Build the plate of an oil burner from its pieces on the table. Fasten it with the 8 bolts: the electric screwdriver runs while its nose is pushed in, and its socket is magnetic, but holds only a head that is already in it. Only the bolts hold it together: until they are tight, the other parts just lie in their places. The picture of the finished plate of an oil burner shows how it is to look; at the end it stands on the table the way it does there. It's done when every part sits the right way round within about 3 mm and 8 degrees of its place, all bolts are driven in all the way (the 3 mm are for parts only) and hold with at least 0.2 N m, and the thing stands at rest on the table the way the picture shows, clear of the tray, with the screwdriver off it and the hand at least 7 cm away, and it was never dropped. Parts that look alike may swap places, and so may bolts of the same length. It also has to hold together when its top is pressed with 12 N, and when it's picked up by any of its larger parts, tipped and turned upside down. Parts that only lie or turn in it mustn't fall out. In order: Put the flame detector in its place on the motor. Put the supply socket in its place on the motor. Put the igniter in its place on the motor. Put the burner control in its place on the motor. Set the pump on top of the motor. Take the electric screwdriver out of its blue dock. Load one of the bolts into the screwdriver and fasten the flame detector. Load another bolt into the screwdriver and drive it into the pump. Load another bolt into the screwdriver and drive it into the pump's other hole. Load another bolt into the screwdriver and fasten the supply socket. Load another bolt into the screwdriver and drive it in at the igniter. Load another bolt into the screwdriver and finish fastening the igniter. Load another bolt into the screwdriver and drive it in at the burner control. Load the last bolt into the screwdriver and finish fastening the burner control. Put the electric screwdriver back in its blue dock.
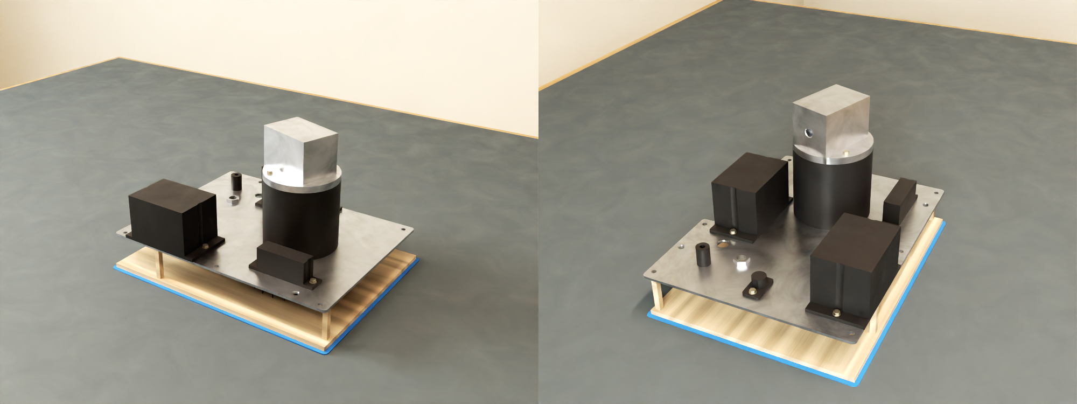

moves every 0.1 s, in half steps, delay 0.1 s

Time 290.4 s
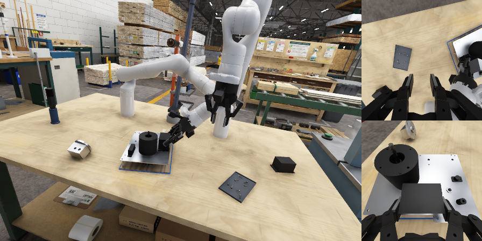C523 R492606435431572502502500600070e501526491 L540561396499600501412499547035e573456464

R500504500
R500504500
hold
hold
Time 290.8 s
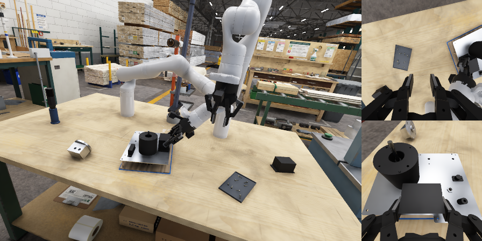C523 R492607434430572502502500600070e501527491 L540561396499600501412499547035e573456464

hold
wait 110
R500504500500500500514
R500504500500500500510
hold
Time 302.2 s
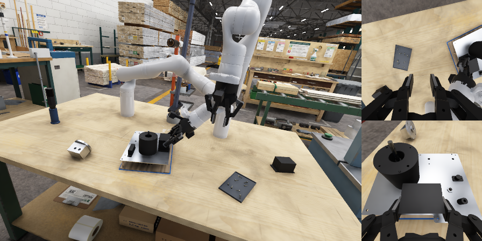C523 R492607434430571502502500600070e501527491 L540561396499600501412499547035e573456464

hold
hold
hold
R503496500
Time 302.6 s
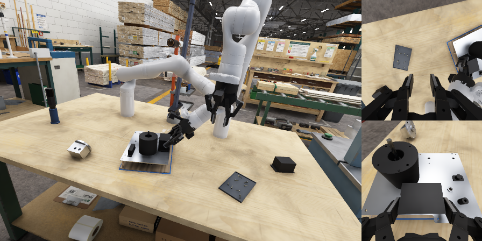C523 R492608435430572502502500600080e501527491 L540561396499600501412499547035e573456464

R510488500
R518478499
R524464502501500498500
R519450502501500496500 L504502501500500500540
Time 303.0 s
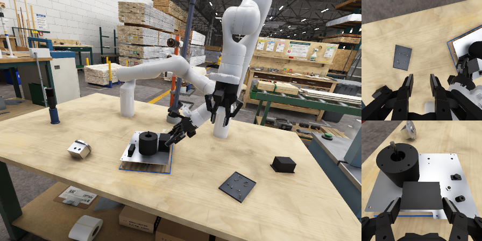C523 R495604435430572502502500600080e501528490 L540561396499600501412499547035e573456464

R502434507499500492500 L513506503500498500540
R484426510500500487500 L529512508500496500540
R472424513500500484500 L554522516500492500527
R462426513500500484500 L578532522500488500500
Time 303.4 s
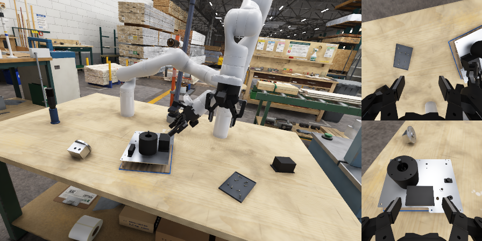C523 R494590436436577502502499600080e497510495 L544563397499600501411499545075e574455466

R453426514500500484500 L591538524500486500500
R446426516499500482500 L595540528500484500500
R439428518499500482500 L598540528500484500500
R432434520499500482500 L598540528500484500500
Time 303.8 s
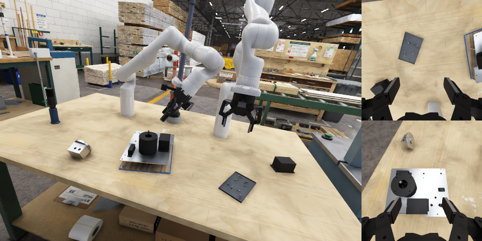C523 R483574439447585501501500600080e484486504 L564572403499600501406499535085e579453471

R426444522499500482500 L598540528500484500500
R420450523499502479500 L597540530500484500500
R417462526501500480500 L597542530498484499500
R413474525499500482500 L598542528498484499500
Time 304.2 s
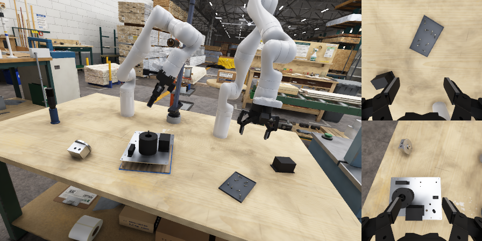C523 R467563444460592501502500600080e465467513 L586581409499600501403499523085e584453472

R410488525499500482500 L597542527500484500500
R407496525499500482500e418454541 L597542527500484500500
R408502528499500482500 L597544530500484500500
R408506528499502482500 L598542528498486499500
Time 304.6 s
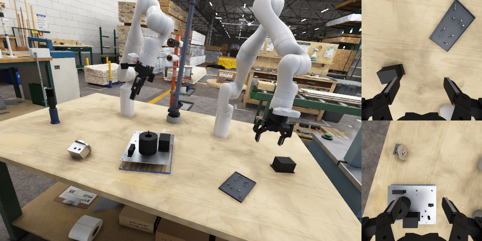C523 R447561450473596501501499600080e446457521 L607590415498600501401498511085e591455469

R409508527499502482500 L597542527498486499500e553516482
R409512527499500482500 L592544526500484500500
R412516526499500482500 L583546521500486500500
R419520524498500483500 L566546517500490497500
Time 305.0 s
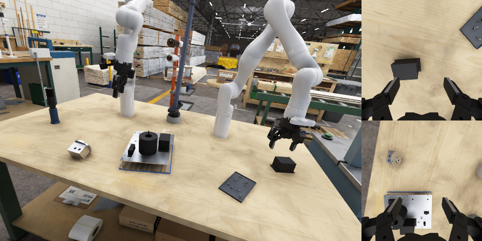C523 R427564456487599501502499600080e432452527 L627600421498600501400498500085e603460464

R427518521499500486500 L545546511500494497500
R438516517500500487500 L525542504498496499500
R452514512499500489500 L512532502
R463512511498500493500 L500518500
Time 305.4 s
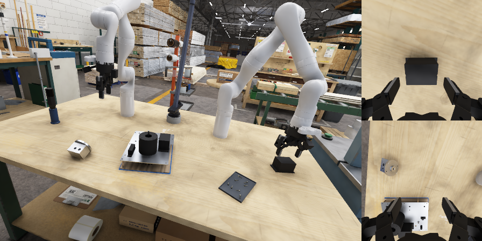C523 R412568460498600501501499600080e426452528 L636609423499600500400499496085e611464459

R474506507500502497500 L499508502
R486504504501502498500
R494502501
R497500500500500500500
